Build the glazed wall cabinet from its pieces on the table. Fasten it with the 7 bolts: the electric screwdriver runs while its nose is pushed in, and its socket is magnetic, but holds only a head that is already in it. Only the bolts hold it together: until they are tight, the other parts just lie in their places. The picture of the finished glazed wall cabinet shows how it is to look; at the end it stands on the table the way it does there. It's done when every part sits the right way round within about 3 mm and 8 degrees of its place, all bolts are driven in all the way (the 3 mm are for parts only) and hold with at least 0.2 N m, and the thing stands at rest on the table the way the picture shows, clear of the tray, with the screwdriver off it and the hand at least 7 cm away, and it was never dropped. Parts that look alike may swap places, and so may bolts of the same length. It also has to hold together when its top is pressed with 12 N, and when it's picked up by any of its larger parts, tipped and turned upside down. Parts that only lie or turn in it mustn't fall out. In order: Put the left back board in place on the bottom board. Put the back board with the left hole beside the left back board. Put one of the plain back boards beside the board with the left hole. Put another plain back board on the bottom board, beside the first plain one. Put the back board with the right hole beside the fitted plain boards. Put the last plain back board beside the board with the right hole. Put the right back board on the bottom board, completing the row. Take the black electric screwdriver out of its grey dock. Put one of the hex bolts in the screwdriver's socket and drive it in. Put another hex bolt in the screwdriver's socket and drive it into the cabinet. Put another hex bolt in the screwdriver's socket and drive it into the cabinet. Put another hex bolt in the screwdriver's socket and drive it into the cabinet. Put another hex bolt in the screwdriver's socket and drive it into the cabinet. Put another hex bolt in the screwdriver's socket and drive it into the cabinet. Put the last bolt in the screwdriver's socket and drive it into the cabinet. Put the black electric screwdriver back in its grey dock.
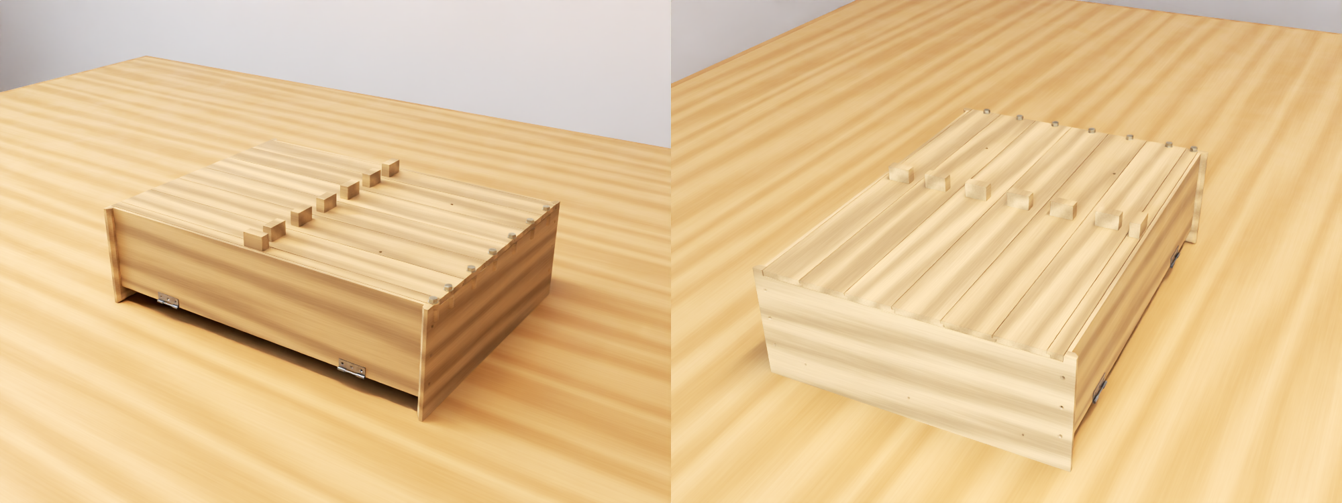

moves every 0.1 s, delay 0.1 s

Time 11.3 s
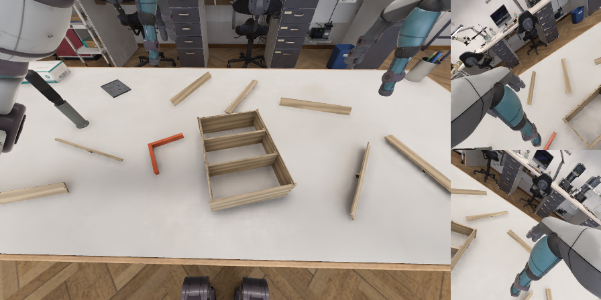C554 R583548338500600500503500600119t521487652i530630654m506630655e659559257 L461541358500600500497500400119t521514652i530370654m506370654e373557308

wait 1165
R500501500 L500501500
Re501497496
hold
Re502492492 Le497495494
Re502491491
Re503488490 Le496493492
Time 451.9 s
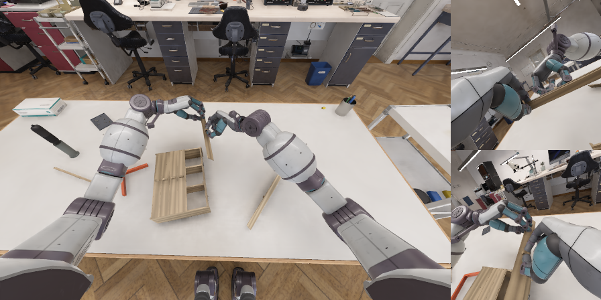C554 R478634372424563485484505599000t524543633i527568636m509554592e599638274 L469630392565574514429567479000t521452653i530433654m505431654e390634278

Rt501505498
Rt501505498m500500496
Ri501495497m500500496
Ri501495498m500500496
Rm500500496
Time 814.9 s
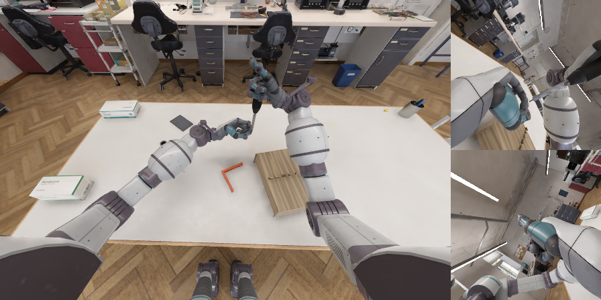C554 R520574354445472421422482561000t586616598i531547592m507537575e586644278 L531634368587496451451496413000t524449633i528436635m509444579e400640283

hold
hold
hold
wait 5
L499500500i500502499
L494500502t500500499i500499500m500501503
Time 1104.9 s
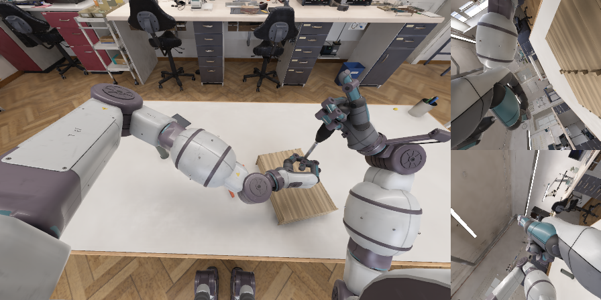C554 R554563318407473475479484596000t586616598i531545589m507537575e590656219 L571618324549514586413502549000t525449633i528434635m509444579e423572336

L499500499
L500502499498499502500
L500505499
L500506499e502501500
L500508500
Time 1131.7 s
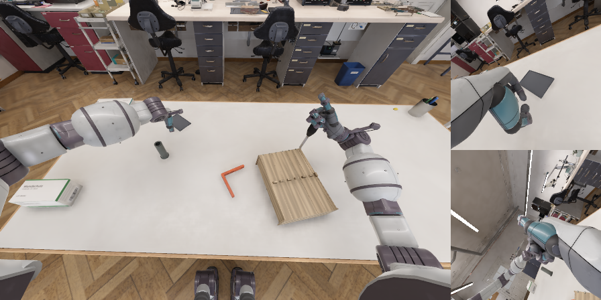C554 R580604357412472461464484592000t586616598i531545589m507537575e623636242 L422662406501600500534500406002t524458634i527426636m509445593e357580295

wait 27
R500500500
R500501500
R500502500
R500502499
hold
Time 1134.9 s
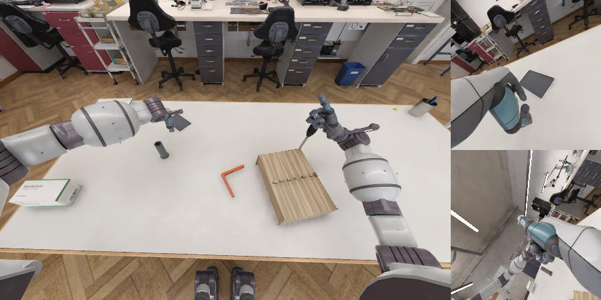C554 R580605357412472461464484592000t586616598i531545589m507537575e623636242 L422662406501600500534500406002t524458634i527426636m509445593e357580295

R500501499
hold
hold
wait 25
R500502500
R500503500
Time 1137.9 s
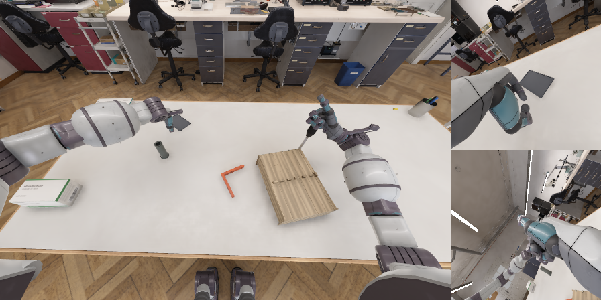C554 R580606356412473461464483592000t586616598i531545589m507537575e623636242 L422662406501600500534500406002t524458634i527426636m509445593e357580295

R500503500499500501500
R500503501
R500503501
R500503500499500501500
R500503500
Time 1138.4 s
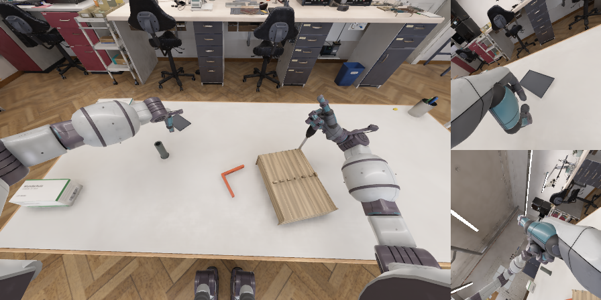C554 R580606357412473461464484592000t586616598i531545589m507537575e623636242 L422662406501600500534500406002t524458634i527426636m509445593e357580295

R500503500
R500503501
hold
R500504501
hold
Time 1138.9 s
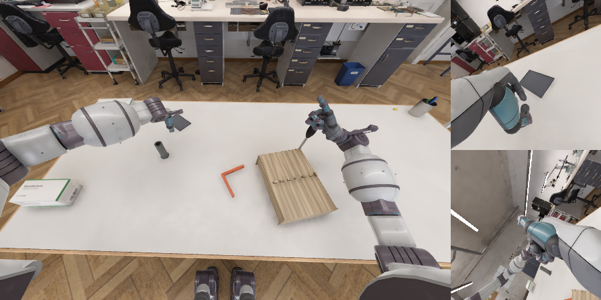C554 R580607357412473461464484592000t586616598i531545589m507537575e622636242 L422662406501600500534500406002t524458634i527426636m509445593e357580295

R500503500
hold
R500503500
R500504501
hold
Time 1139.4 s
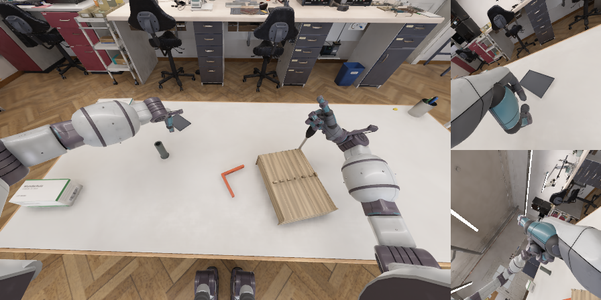C554 R580607356412473461464483592000t586616598i531545589m507537575e622636242 L422662406501600500534500406002t524458634i527426636m509445593e357580295

hold
hold
hold
R500504500
hold
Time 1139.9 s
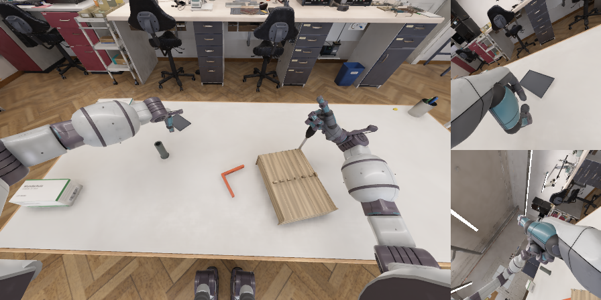C554 R580607357412473461464484592000t586616598i531545589m507537575e622636242 L422662406501600500534500406002t524458634i527426636m509445593e357580295

hold
hold
hold
R501504501
hold
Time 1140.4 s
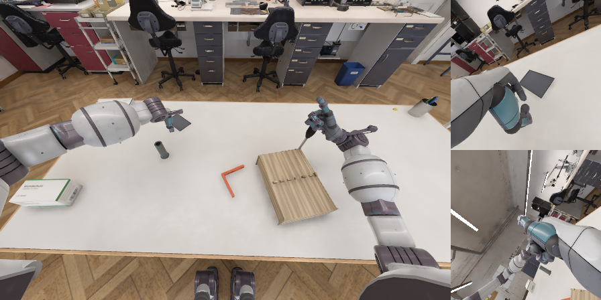C554 R580607356412473460464483592000t586616598i531545589m507537575e622636242 L422662406501600500534500406002t524458634i527426636m509445593e357580295

hold
hold
hold
R500504501
hold
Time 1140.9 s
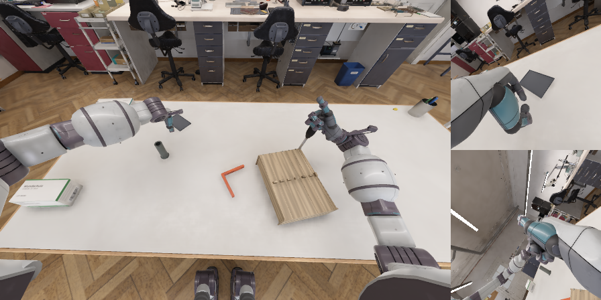C554 R580607356412473460464483592000t586616598i531545589m507537575e622636242 L422662406501600500534500406002t524458634i527426636m509445593e357580295

hold
hold
hold
R500504501
hold
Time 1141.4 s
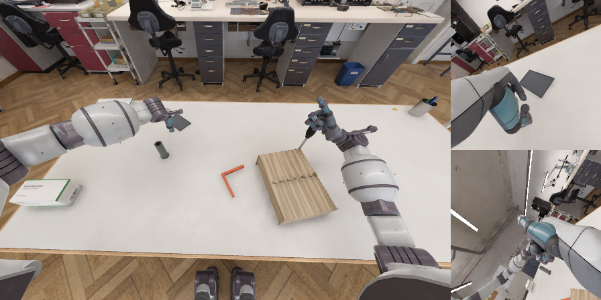C554 R580608356412473460464483592000t586616598i531545589m507537575e622636242 L422662406501600500534500406002t524458634i527426636m509445593e357580295

hold
hold
hold
R500504500
hold
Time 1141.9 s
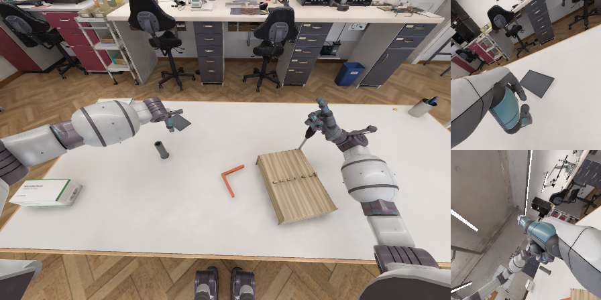C554 R580608357412473460464484592000t586616598i531545589m507537575e622636242 L422662406501600500534500406002t524458634i527426636m509445593e357580295

hold
R500504501
hold
R500504501
hold
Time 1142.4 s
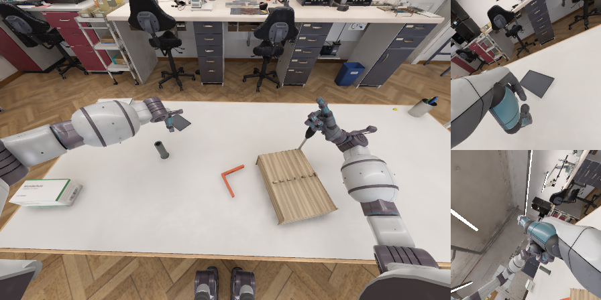C554 R580608356412473460464483592000t586616598i531545589m507537575e622636243 L422662406501600500534500406002t524458634i527426636m509445593e357580295

Ri500501495
hold
hold
Re419545519
hold
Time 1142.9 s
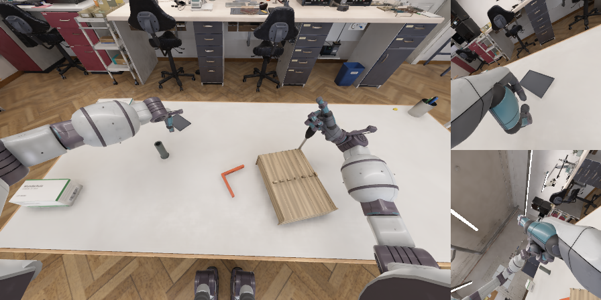C554 R580608356412474460463483592000t586616598i531545589m507537575e618639244 L422662406501600500534500406002t524458634i527426636m509445593e357580295

R496504498500500500500
R492502494503500496500
R487504486508500492500
R481511480511500489500
R476515477513500487500
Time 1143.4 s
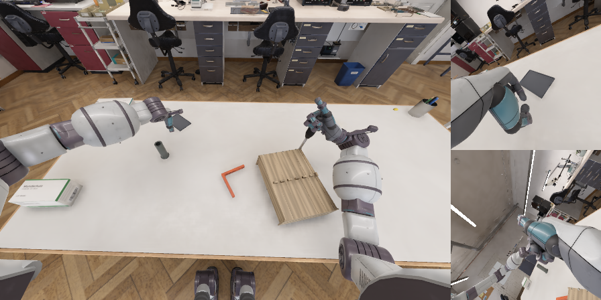C554 R575609352410484459462480590000t586616598i531545589m507537575e603648244 L422662406501600500534500406002t524458634i527426636m509445593e357580295

R475517477514500486500
R475520478514500485500
R477521480513500486500
R485514487509500490500
R494504495
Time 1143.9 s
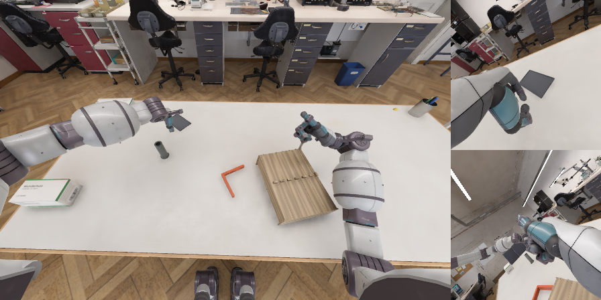C554 R563619342410515459456470585000t586616598i531545589m507537575e603650236 L422662406501600500534500406002t524458634i527426636m509445593e357580295

R499495499
R500492500
R499493499
hold
hold
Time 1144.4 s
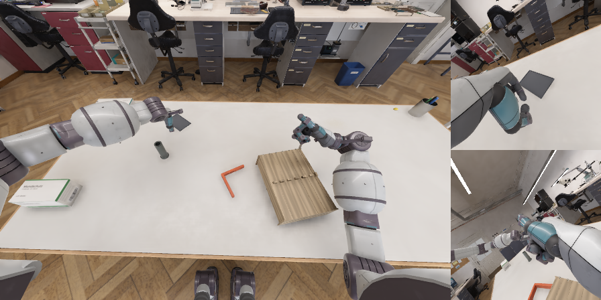C554 R563617341410517459455470584000t586616598i531545589m507537575e603649236 L422662406501600500534500406002t524458634i527426636m509445593e357580295

hold
hold
hold
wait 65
R501493500 L500497500
R501484499 L500493500
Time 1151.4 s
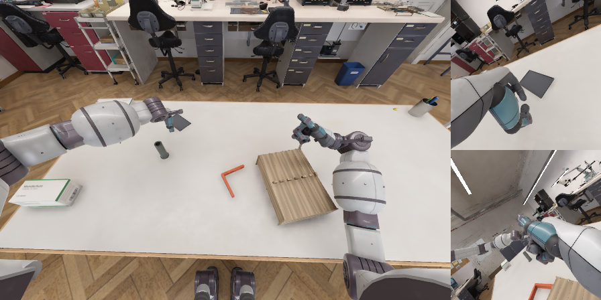C554 R563617341410517459456470584000t586616598i531545589m507537575e603649236 L422662406501600500534500406002t524458634i527426636m509445593e357580295

R501476499 L500484501
R500474499 L500474500
R500479499 L500461500
R500489499 L500451500e493479500
L500449499
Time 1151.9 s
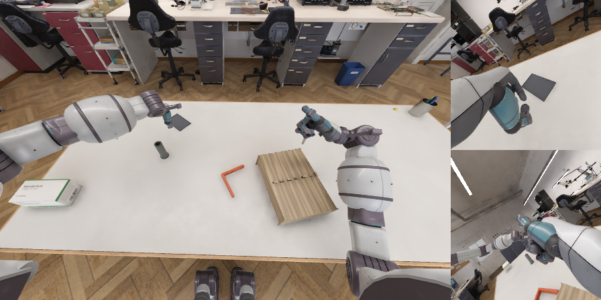C554 R563607341411517459455470584000t586616598i531545589m507537575e606648238 L422650406501600500534500406002t524458634i527426636m509445593e354574294

L500451500
L500462499499500501500
L501471501
L501485500
Le499494502
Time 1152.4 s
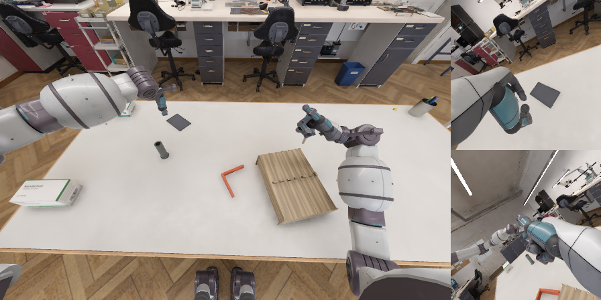C554 R563608341410517459456470584000t586616598i531545589m507537575e605648238 L422631406500600500534500406002t524458634i527426636m509445593e353568295

L500499500
hold
hold
hold
hold
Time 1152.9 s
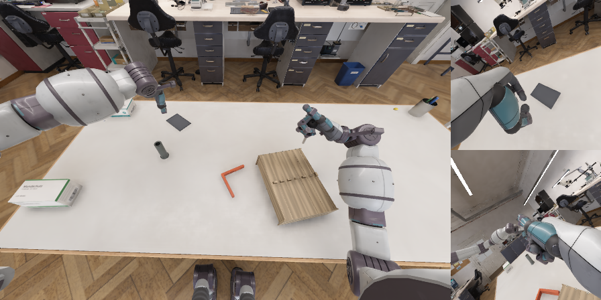C554 R563607341410517459456470584000t586616598i531545589m507537575e606648238 L422629406500600500534500406002t524458634i527426636m509445593e353567295

B500503500
B500508500
B500513500
B500518500
B500523500
B500527500
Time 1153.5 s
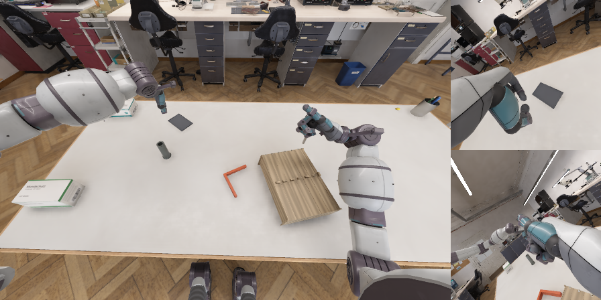C554 R563607341410517459456470584000t586616598i531545588m507537575e604648238 L422629406500600500534500406002t524458634i527426636m509445593e351567295

B500531500
B500534500
B500536500
B500538500
B500540500
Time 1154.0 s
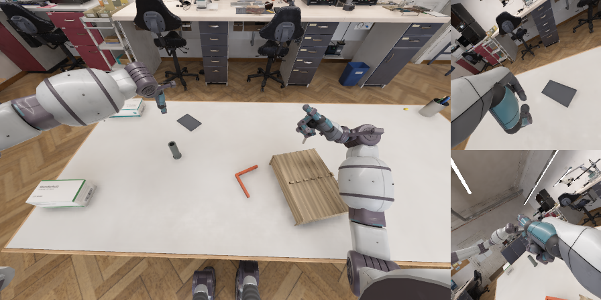C554 R563607341410517459456470584000t586616598i531545589m507537575e604648238 L422629406500600500534500406002t524458634i527426636m509445593e351567295

B500541500
B500541500
B500540500
B501538500
B501536500
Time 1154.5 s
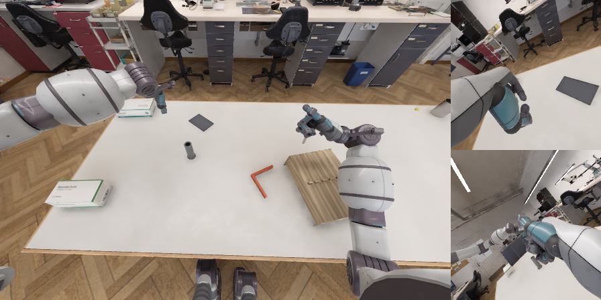C554 R563607341410517459456470584000t586616598i531545589m507537575e604648238 L422630406500600500534500406002t524458634i527426636m509445593e351567295

B500534500
B500531499
B500527500
B500523500
B500518500
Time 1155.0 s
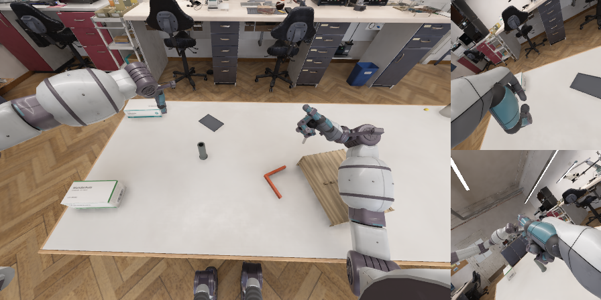C554 R563607341410517459455470584000t586616598i531545589m507537575e605648238 L423630406500600500534500406002t524458634i527426636m509445593e352567295

B500513500
B500508500
hold
hold
hold
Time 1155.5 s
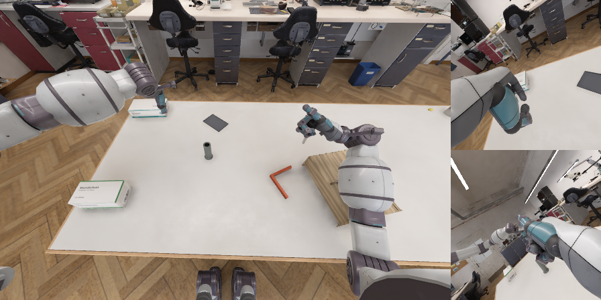C554 R563607341410517459455470584000t586616598i531545588m507537575e606648238 L423630406500600500534500406002t524458634i527426636m509445593e353567295

hold
hold
hold
hold
hold
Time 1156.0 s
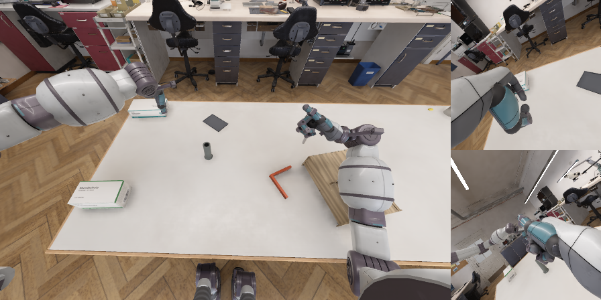C554 R563607341410517459456470584000t586616598i531545588m507537575e606648238 L422630406500600500534500406002t524458634i527426636m509445593e353567295

hold
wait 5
R498499500
R492498501500498499500
R483497502498496500500
R470495504497494501500
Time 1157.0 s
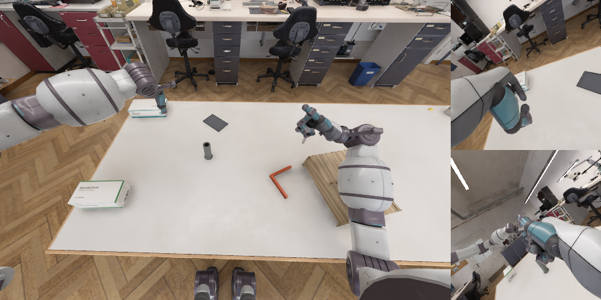C554 R561607341411516457454470584000t586616598i531545588m507537575e605648240 L422629406500600500534500406002t524458634i527426636m509445593e352567295

R458494506496492502500
R448491508495491502500
R443491509493490502500
R441491509493489503500
R441492509493489503500
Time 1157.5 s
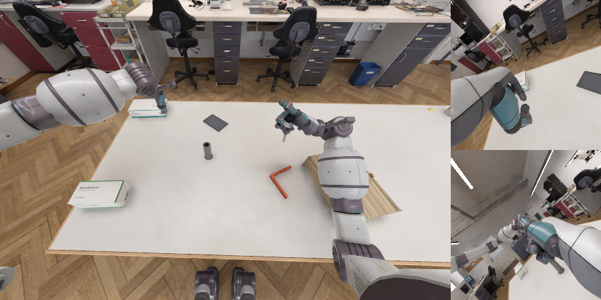C554 R538603344418507443443476579000t586616598i531545588m507537575e596649251 L422629406500600500534500406002t524458634i527426636m509445593e353567295

R441491508494489503500
R441491508494489503500
R440491507493489503500
R440491507493489503500
R439491506493489503500e472495528
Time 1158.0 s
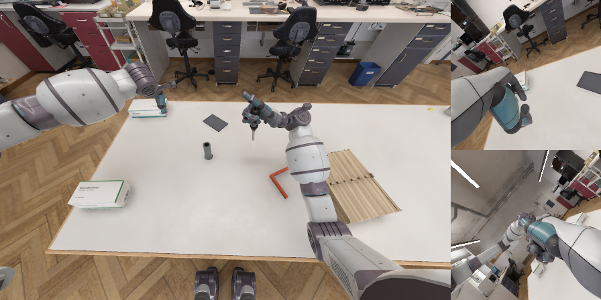C554 R509599348432493427429481568000t586616598i531545588m507537575e579649266 L422630406500600500534500406002t524458634i527426636m509445593e353567295

R438491506494490503500e487488531
R438492506494490502500e492484533
R441493506494490502500e493481535
R447497506494491502500e491481533
R457502506495493502500e488486525
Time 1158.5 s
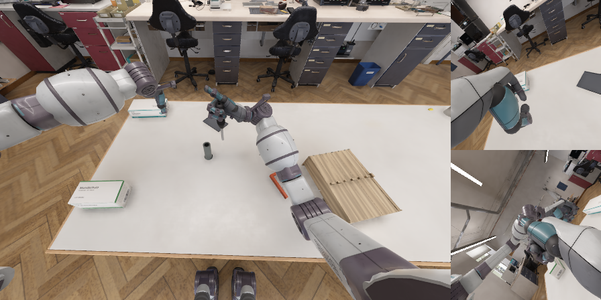C554 R480594351449480416418484554000t586616598i531545588m507537575e572642283 L422629406500600500534500406002t524458634i527426636m509445593e353567295

R470506505497496501500
R481508503498498500500
R492507501500499500500
R498506500
R500504500
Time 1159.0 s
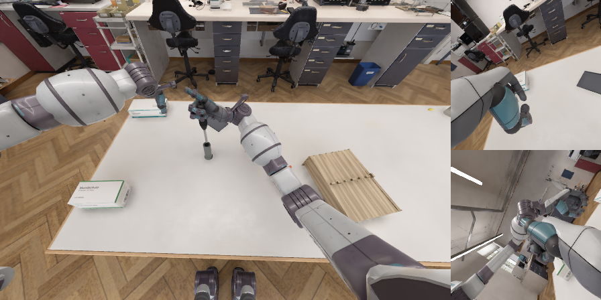C554 R468597352456474414414484549000t586616598i531545588m507537575e566640287 L422629406500600500534500406002t524458634i527426636m509445593e353567295

hold
hold
hold
hold
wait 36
R500503499
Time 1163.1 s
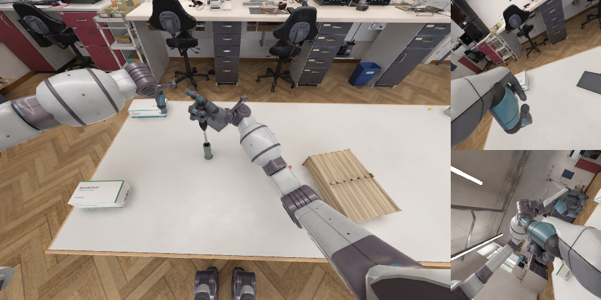C554 R468598353455474414415484550000t586616598i531545588m507537575e566640287 L422629406500600500534500406002t524458634i527426636m509445593e353567295

R500508499500500501500
R500520499e499504495
R501532499
R501541499
R500543499
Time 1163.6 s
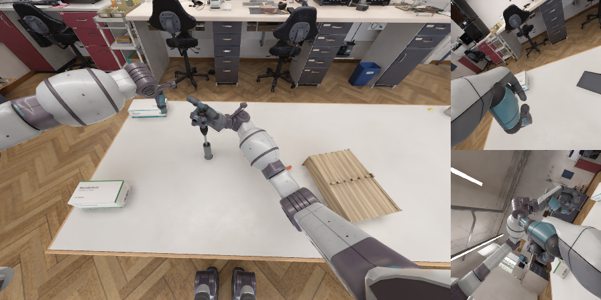C554 R469610352455473415415484550000t586616598i531545588m507537575e565642284 L422629406500600500534500406002t524458634i527426636m509445593e353567295

R499538499
R499529499
R499516499
R500506500
R500501500
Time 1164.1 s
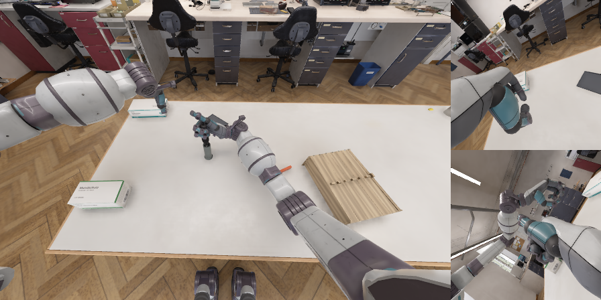C554 R468622352455473415415484550000t586616598i531545588m507537575e562643283 L422629406500600500534500406002t524458634i527426636m509445593e353567295

hold
hold
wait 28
R500500500
R501502500e503498501
R501504500
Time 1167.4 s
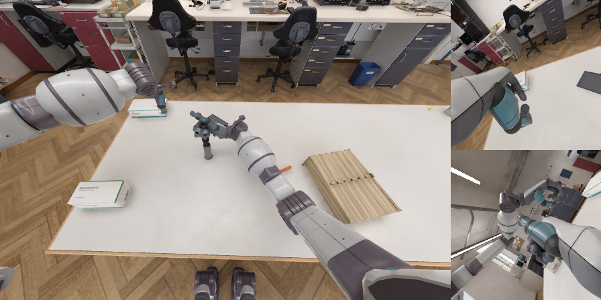C554 R468623352455473415415484550000t586616598i531545588m507537575e562643283 L422629406500600500534500406002t524458634i527426636m509445593e353567295

R501505501
R500505501
R500505501
R500504500
R500504499
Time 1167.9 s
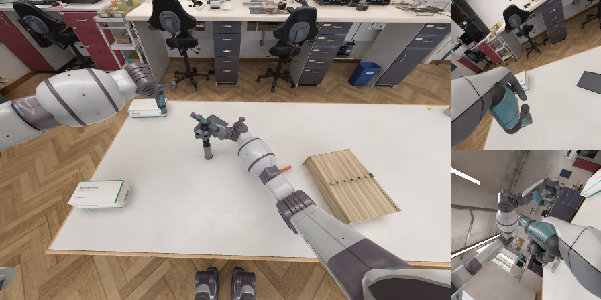C554 R469626353455473415415484550000t586616598i531545588m507537575e562643284 L422630406500600500534500406002t524458634i527426636m509445593e353567295

R500504499
R500505500
R500504500
hold
R500499500
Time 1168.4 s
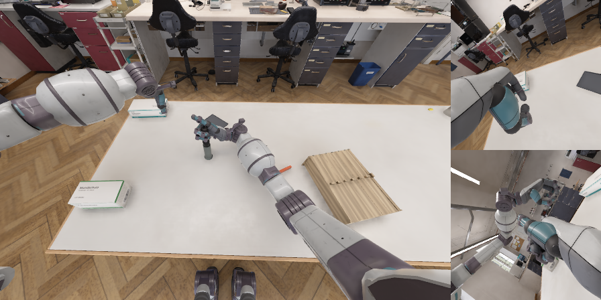C554 R469628353455473415415484550000t586616598i531545588m507537575e561643284 L422629406500600500534500406002t524458634i527426636m509445593e353567295

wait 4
R500500500
hold
hold
R500501500
R500502500
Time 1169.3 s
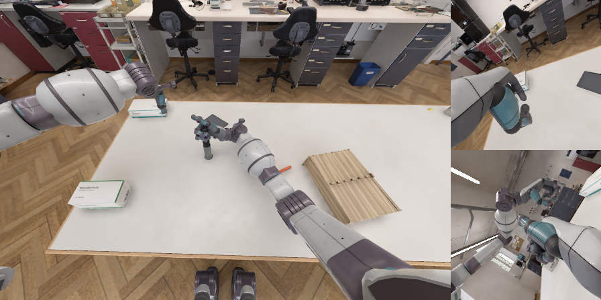C554 R469628353455474414415484550000t586616598i531545588m507537575e561643284 L422629406500600500534500406002t524458634i527426636m509445593e353567295

hold
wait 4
R502502502499500500500i501501498m500503498
R505502503i501512517m500510524
R508502504i501534532m500534551
R509502504i502551536m500559556
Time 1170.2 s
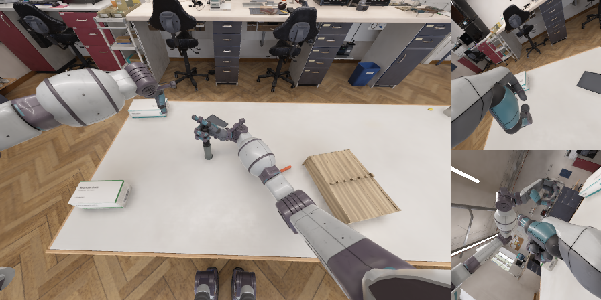C554 R470628353455474414415484549000t585617598i531557606m507547601e562643284 L422630406500600500534500406002t524458634i527426636m509445593e353567295

R509501503i501540523m500553533
R508500502i501524508m500532512
R508500503i501510502m500515504
R508500503m500508503
R507500504m500505501
